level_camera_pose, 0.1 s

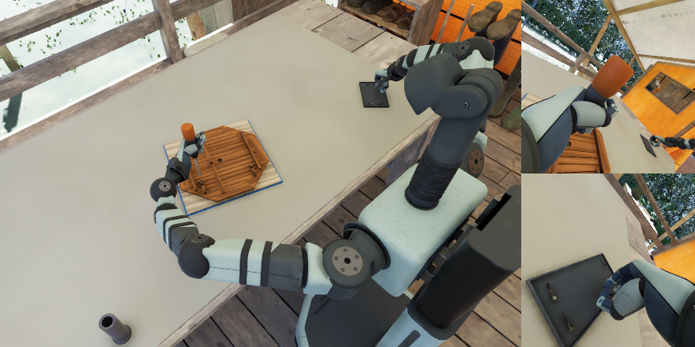R 428 969 1161, 0 100 0, -26 0 97, 0, tips 14 33 90, 16 44 91, 6 37 58, -8 34 52. L -176 788 747, 89 -5 46, 46 -2 -89, 0, tips 29 -53 87, 17 -31 58, 5 -30 58, -8 -28 52. Base. Camera 994, -3 79 62, 100 4 0
R607742540500600500474500597000t500500500i500500500m500500500r500500500 L456697437589495546546498411000t500500500i500500500m500500500r500500500 B500500500

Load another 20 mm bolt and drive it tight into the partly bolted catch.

Rt500501500i500499499r500500499 L456697437589496546546499411001t499498498i501493488m500491489r499491492
